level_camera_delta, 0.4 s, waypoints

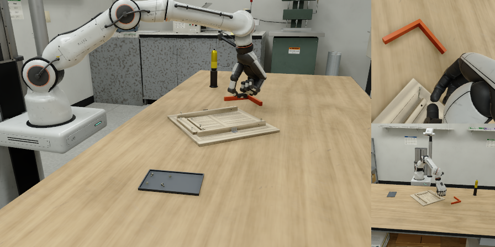R 203 339 1226, -36 92 -15, 77 38 50, 0, tips 24 53 154, 26 81 157, 9 61 105, -14 57 94, -30 55 85. Base. Camera 1167, 0 34 94, 100 1 0

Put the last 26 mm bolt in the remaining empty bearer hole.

R485504493486529500501t500500500i500500500m500500499r500500500l500501499 B500500500
